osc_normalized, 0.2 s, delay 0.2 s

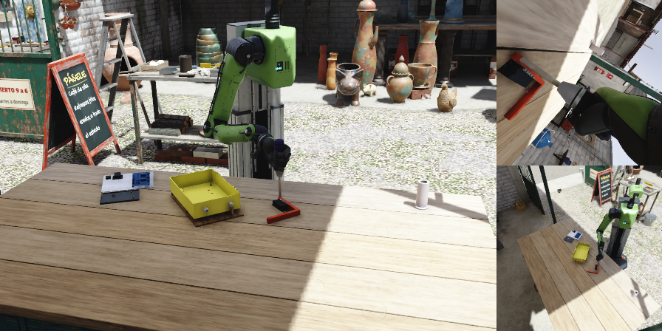R 537 -295 930, 78 -61 -15, 60 79 -14, 0, tips 36 63 103, 20 35 73, 5 34 72, -9 30 67. Base. Camera 1939 -1205 1590, -81 46 -37, 50 86 -3

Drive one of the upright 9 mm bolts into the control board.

[0.079, -0.037, 0.025, -0.005, -0.002, -0.032, 1.00, 0.000, 0.000, 0.000, 0.000, 0.000, 0.000, 0.000, 0.000, 0.000, 0.000, 0.000, 0.000, 0.000, 0.000, 0.000]
